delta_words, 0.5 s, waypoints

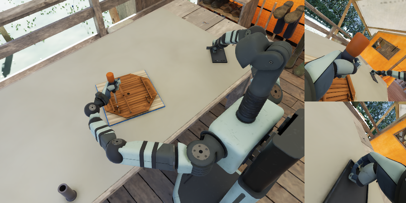R 389 993 1213, 0 99 13, 2 -13 99, 0, tips 15 33 90, 16 44 91, 5 37 54, -8 35 48. L -173 792 742, 94 -4 34, 34 -1 -94, 0, tips 29 -54 87, 17 -31 58, 4 -30 57, -8 -28 52. Base. Camera 994, -3 79 62, 100 4 0

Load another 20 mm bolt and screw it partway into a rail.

R right 1 up 6 tipaway 0t500502499i500497499m500500501r500500501 L right 1 up 1 tipaway 0 open 1t499498499i501493489m501491490r499490494 B500500500
